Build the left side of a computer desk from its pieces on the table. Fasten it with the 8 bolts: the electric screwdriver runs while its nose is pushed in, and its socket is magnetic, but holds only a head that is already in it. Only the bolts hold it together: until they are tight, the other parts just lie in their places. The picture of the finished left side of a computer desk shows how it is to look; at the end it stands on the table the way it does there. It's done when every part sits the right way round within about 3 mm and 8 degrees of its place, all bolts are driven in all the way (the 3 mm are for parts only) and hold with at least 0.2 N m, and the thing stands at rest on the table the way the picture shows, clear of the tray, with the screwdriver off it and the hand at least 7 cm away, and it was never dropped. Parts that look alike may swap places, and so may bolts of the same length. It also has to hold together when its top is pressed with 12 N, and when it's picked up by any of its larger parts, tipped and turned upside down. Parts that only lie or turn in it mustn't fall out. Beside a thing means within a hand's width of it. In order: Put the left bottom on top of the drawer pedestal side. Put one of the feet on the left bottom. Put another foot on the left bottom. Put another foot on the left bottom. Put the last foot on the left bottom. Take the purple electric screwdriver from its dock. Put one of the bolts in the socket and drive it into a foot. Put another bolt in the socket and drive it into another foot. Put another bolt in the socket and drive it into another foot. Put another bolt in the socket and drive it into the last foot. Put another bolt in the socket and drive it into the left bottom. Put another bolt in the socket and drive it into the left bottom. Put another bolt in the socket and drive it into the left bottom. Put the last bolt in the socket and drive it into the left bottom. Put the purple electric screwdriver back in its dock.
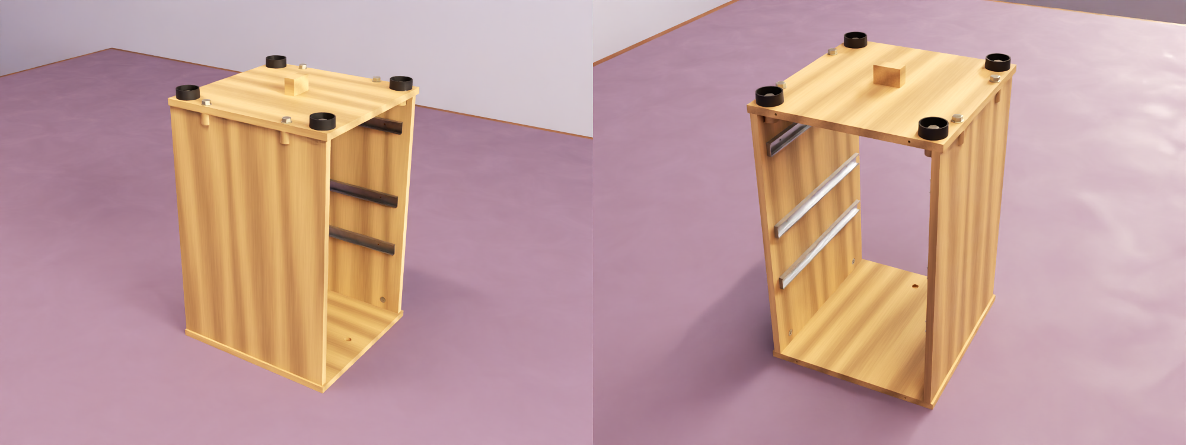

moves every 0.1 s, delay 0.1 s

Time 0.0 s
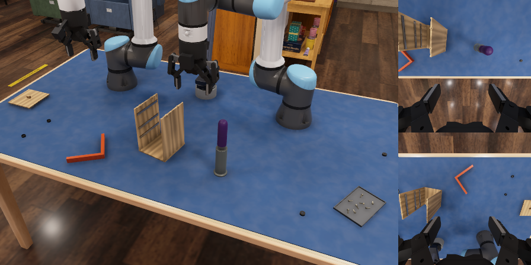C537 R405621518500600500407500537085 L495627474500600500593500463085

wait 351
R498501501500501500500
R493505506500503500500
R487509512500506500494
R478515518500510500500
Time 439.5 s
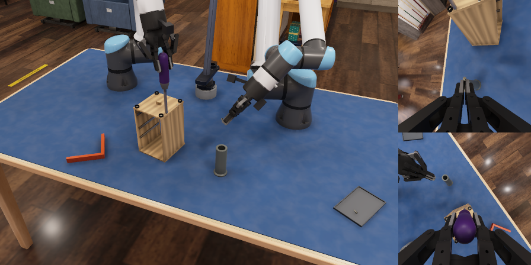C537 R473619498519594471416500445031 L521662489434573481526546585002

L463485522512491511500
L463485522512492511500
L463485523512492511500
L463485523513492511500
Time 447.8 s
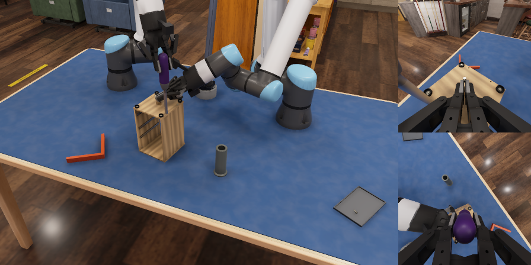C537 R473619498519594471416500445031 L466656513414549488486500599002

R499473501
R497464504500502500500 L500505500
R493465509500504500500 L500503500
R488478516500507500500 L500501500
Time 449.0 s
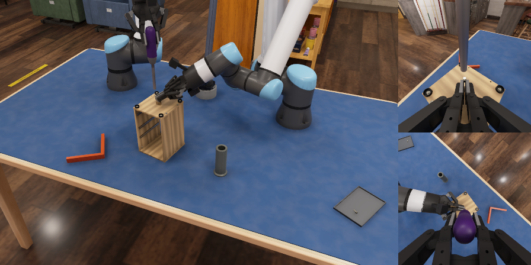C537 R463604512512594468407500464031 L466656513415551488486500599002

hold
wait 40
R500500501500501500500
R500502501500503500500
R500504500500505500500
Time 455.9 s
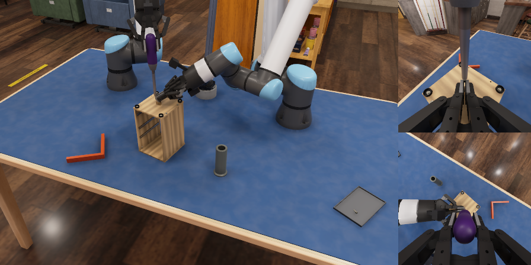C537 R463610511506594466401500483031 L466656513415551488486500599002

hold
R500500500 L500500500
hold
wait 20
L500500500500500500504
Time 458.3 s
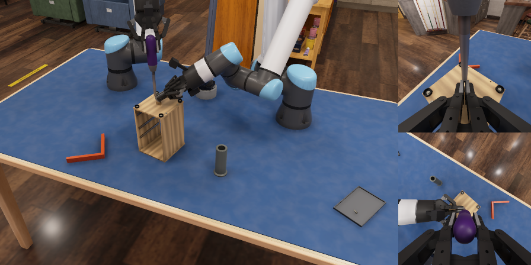C537 R463611512506594466401500483031 L466656513415551488486500599002

hold
hold
hold
hold
R499495503 L505496501
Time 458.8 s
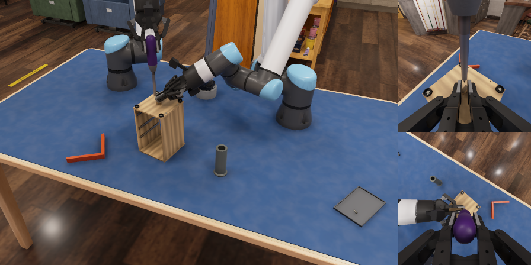C537 R463611511506594466401500483031 L466656513415551488486500599010

R497489508 L513491502
R493492518 L525489499502499499500
R489501529 L536489495505498497500
R490506529 L543496488509497495500
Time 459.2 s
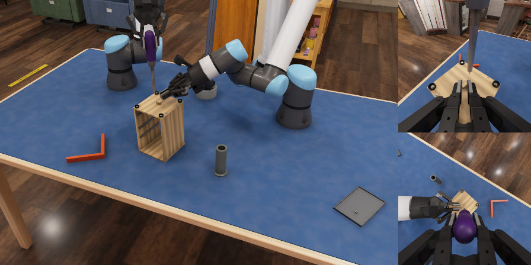C537 R460608517506594466401501483031 L474652513415551488485498599010

R492508522500500501500 L546505481512495493500
R495509514 L547511476514493492500
R497507508 L547513475515492491500
R499505504 L546514475515492491500
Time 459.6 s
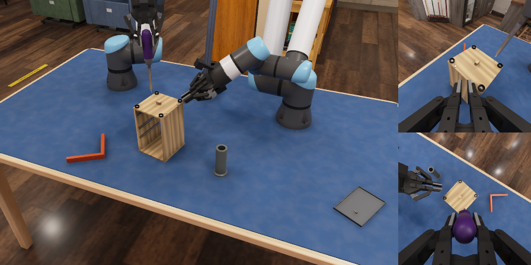C537 R457612526506594466401500483031 L494654504421560492476482595010

R500504502 L545514475515492491500
R500504500 L545515475514491490500
R500503500 L546515475513491489500
R500502500 L545515475513491489500
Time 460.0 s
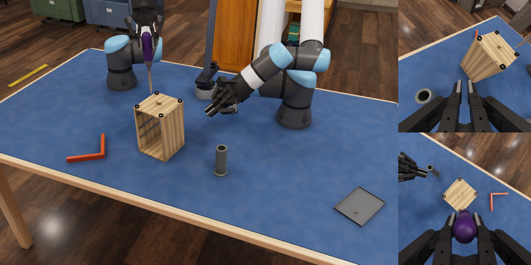C537 R457614527506594466401500483031 L511660494428569496463467587010

L545515475513490490500
R500501500 L546516475513490490500
L547515474513490489500
L546515474512490489500
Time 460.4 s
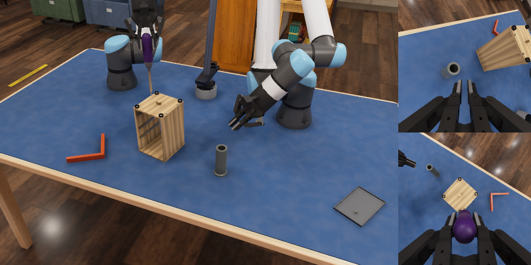C537 R457615526506594466401500483031 L531666484438579500447458573010

L547515474511489489500
L546515475511489489500
L545514475511489489500
L546515474510488488500
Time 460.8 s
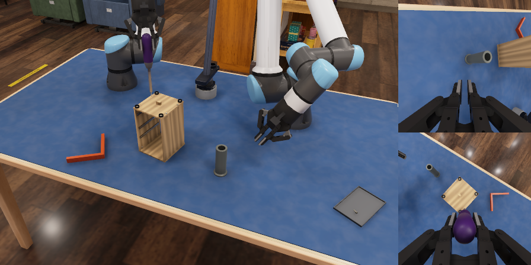C537 R457615526506594466401500483031 L551672473450586506430455556010

L545516474510488488500
L545516474509488488500
L546515475509488488500
L546514475508488488500
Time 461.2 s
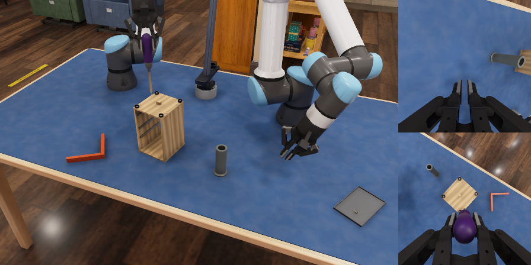C537 R457615527506594466401500483031 L573680460464592512413462532010

L545514475508488488500
L546515474507488488500
L546515474507488487500
L546514474507488487500
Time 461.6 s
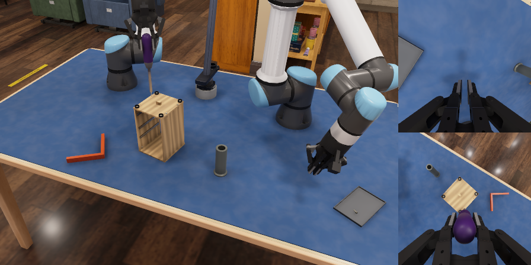C537 R457615527506594466401500483031 L593686449477596518404474512010

L546514474506487487500
L543517476505488488500
L540520478504489488500
L531524483503492490500
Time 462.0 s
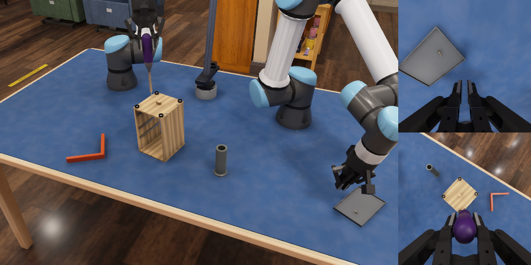C537 R457615527506594466401500483031 L612692439489597524401491492010

L520525488502495493500
L511521493
L504515497500499498500
L501509499
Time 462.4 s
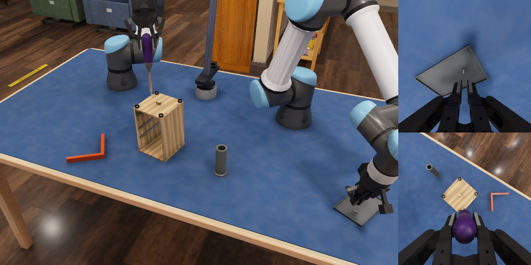C537 R457615526506594466401500483031 L620701435495596526401499485010

L500507500
L500504500
L500502500
L500501500
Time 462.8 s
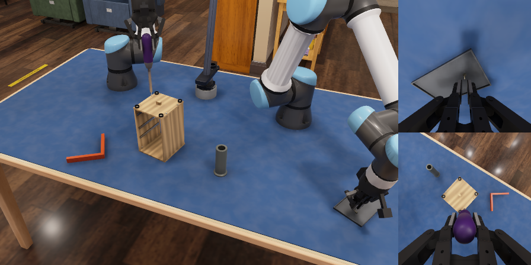C537 R457615526506594466401500483031 L620704434496596526401500485010

hold
hold
hold
hold
hold
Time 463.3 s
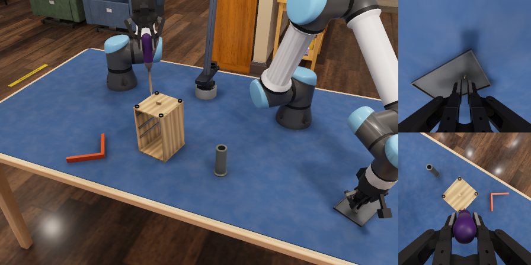C537 R457615526506594466401500483031 L620704434496596526401500485010

hold
hold
hold
hold
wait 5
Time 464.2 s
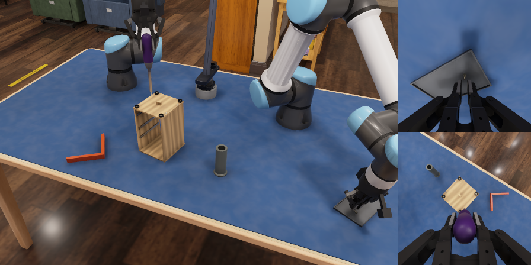C537 R457615526506594466401500483031 L620704434496596526401500485010

hold
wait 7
R500500500
R501501500
R501502500
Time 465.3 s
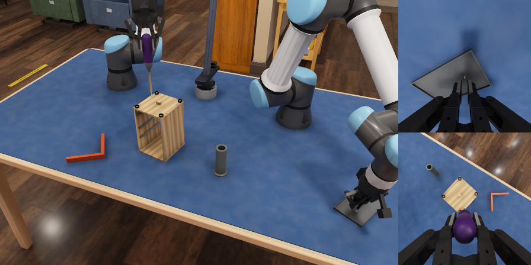C537 R457616526506594466401500483031 L620704434496596526401500485010

R500502500
R500502500
R500502500
hold
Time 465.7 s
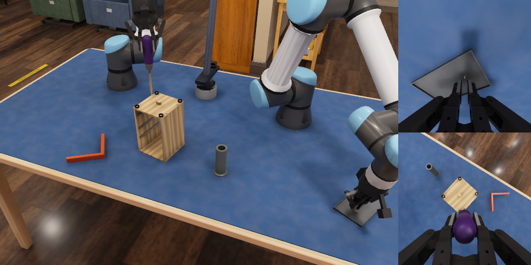C537 R457617526506594466401500483031 L620704434496596526401500485010

hold
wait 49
L500501501
L500502501
L500503500
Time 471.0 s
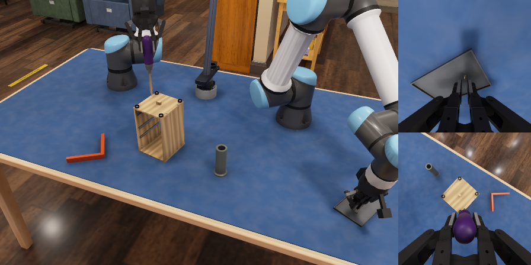C537 R457617526506594466401500483031 L620705435496596526401500485010

L500503500
L500503500
L500502500
L500503500
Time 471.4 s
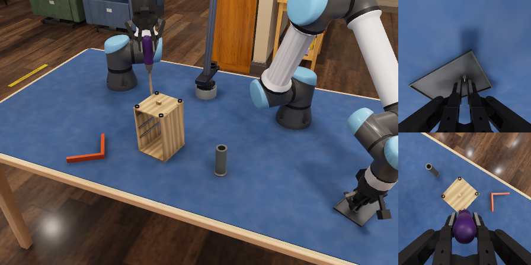C537 R457617526506594466401500483031 L620706435496596526401500485010

L500503500
L500503501
L500500500
hold
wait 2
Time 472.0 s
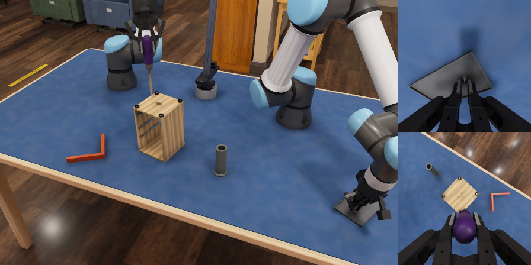C537 R457617526506594466401500483031 L620706434496596526401500485010

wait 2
L500500501500500500495
L500501501500500500495
L500501500500500500491
hold
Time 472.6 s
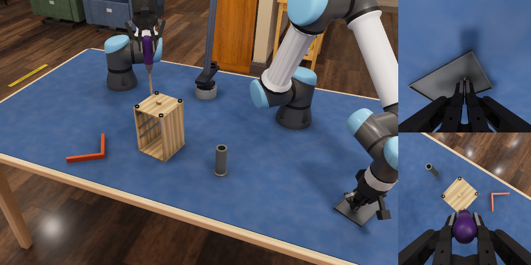C537 R457617526506594466401500483031 L620706435496596526401500485002

hold
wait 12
L499498500
R500500500 L499491501
R500501500 L494482503499502502500
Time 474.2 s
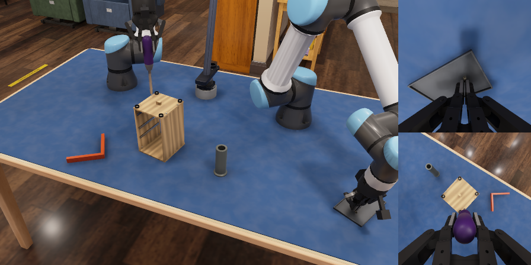C537 R457617526506594466401500483031 L620705435496596526401500485002

R500502500 L484476508499506506500
R500502500 L473476514500510509500
R500502500 L465480518499512511500
R500502501 L462484520498513512500
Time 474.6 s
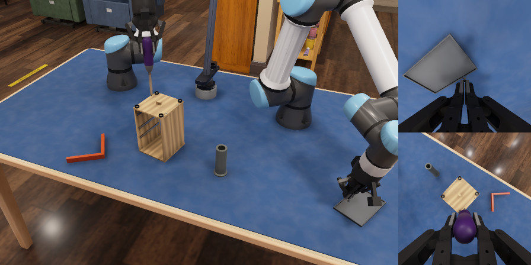C537 R457618526506594466401500483031 L611696439490596525401490496002

R500503501 L462486520498513513500
R500504500 L462486520498513513500
L461486521497513513500
R500503500 L461485520496513513500
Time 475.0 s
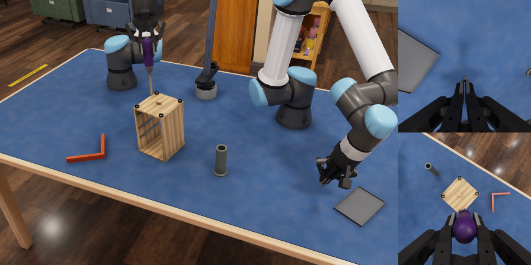C537 R457619526506594466401500483031 L594689448478594525405473517002

L461485520496513513500
L462485520496513512500
L462485520495512513500
R500504500 L462486519495512513500
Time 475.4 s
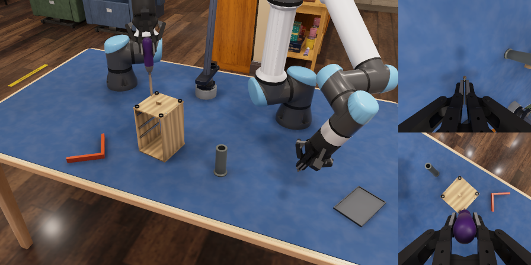C537 R457619527506594466401500483031 L575682458464590524418457539002

L462486520495512513500
L462485521494512513500
L461485521493512513500
R500504500 L462485520493512512500
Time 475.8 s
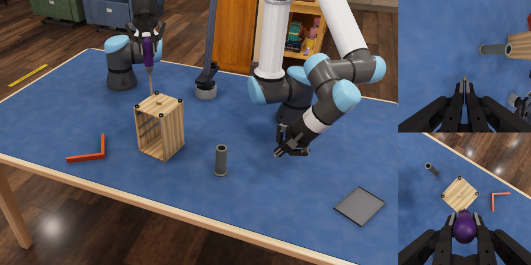C537 R457619527506594466401500483031 L559676467452585523436449557002

L462485520493512513500
L462485520492511513500
L461485521491511513500
L460485521491511512500
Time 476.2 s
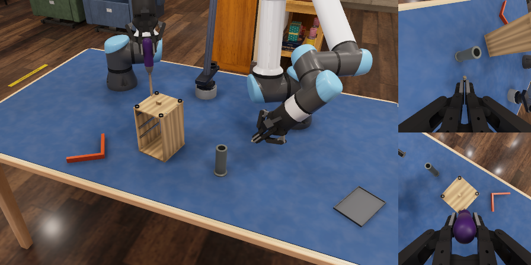C537 R457619527506594466401500483031 L542669477442578522457447573002

L460485520491510512500
L461484520491510513500
L462485520490510513500
L462486519490509513500
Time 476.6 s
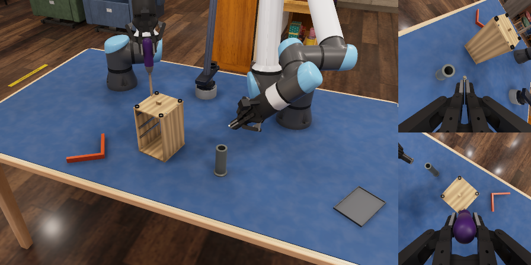C537 R457619527506594466401500483031 L524663486432570521478453586002

L462485519490509513500
L461485520489509512500
L461485521488508512500
L461485521488508513500
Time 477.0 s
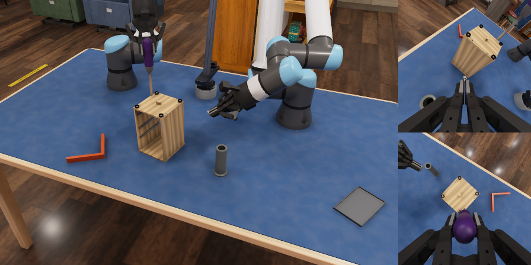C537 R457619527506594466401500483031 L507656495424562520498466594002

L462484520488508513500
L462485519488507512500
L460486519488506512500
L459489520489506512500
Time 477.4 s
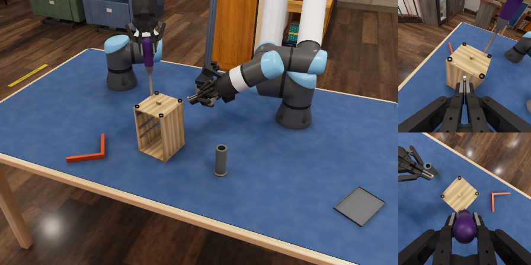C537 R457619527506594466401500483031 L490650503417552519513485598002

L460495519490505511500
L461502517492504509500
L464509513495502507500
L470512509498501505500
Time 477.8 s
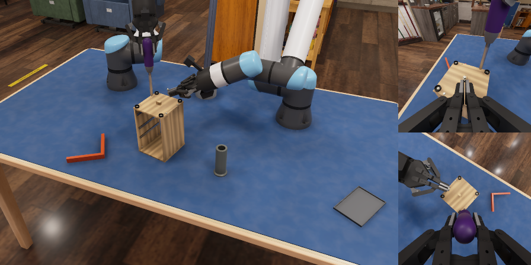C537 R458619527506594466401500483031 L474650511412545518520499598002

L478512505
L485510503
L492507501
L496503500500500500500
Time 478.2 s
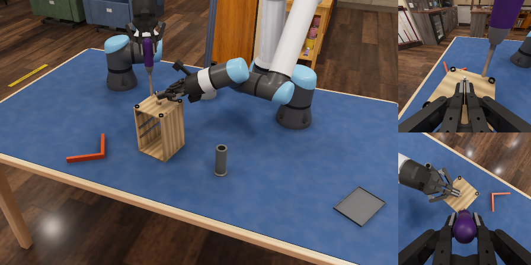C537 R457619527506594466401500483031 L467654513412543519520499598002

hold
hold
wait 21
R500504500 L500502500
R500506500 L500503500
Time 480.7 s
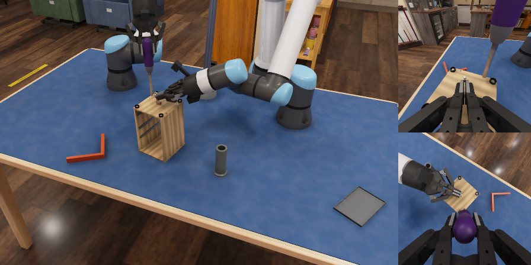C537 R457619527506594466401500483031 L466654512412543519521500598002

L500504500
L500504500
L500504500
R500505500 L500505500
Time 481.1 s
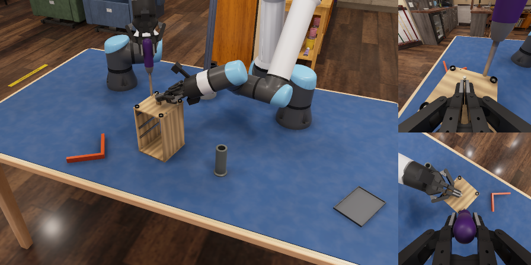C537 R457620527506594466401500483031 L466656512412543519521500598002

L500507500
R500505500 L500507500500500499500
hold
R500505499 L500506500
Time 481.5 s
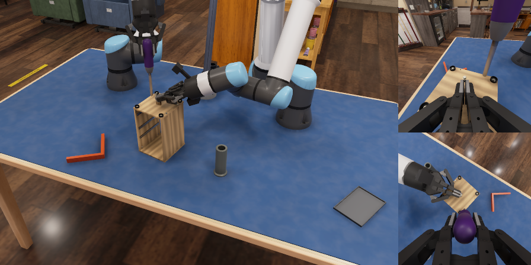C537 R457620527506594466401500483031 L466656513411541519521501598002

R500506500
hold
R500505500
hold
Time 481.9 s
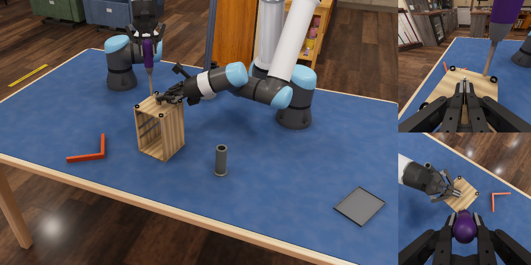C537 R457620527506594466401500483031 L466656513411541519521501598002

R500506500
hold
R500505500
hold
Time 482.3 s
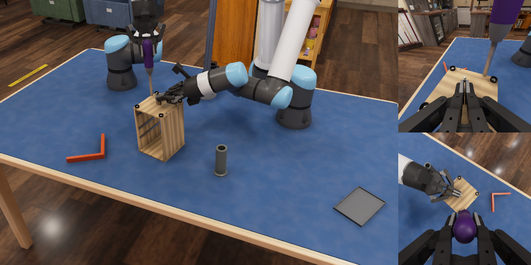C537 R457620527506594465401499483031 L466656513411541519521501598002

hold
R500506500 L500505500
hold
L500506500
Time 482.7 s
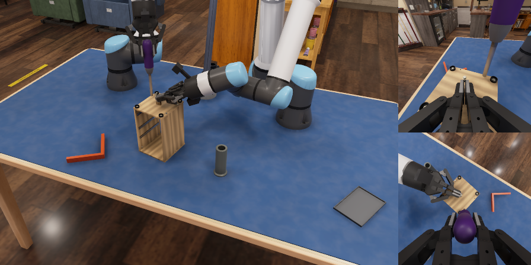C537 R457620527506594465401500483031 L466656513411542519521501598002

hold
hold
hold
hold
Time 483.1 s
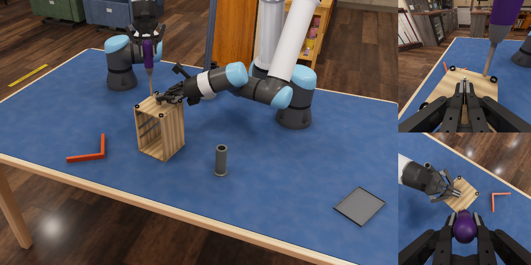C537 R457620526506594465402499483031 L466656513411541519521501598002

R500506500
hold
hold
R500505500
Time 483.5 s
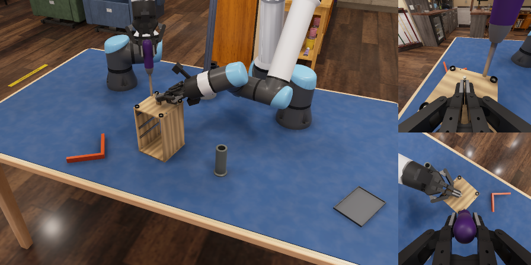C537 R457620527506594465401500483031 L466656513411541519521501598002

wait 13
R500500500
R500495500
R500491500
R501485500 L500505500
R501483500 L499503500
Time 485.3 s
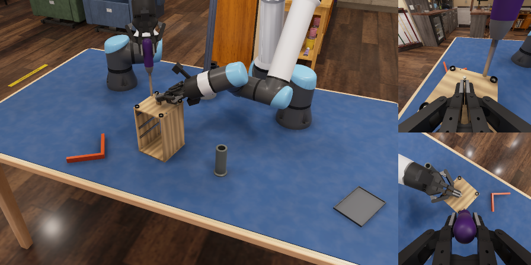C537 R457619526506594466401500483031 L466656512411541519521501598002

R500486500 L499501500
R499492500 L499499500
L499498500
L500498500
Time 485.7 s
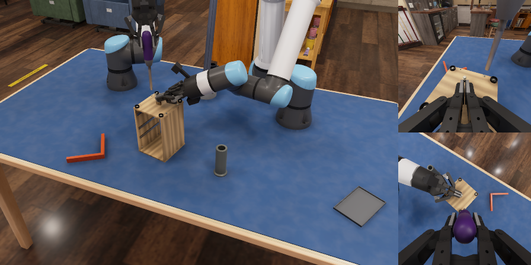C537 R457613526506594466401500483031 L466656512412543519521500598002

hold
hold
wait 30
R500496500
R500490500
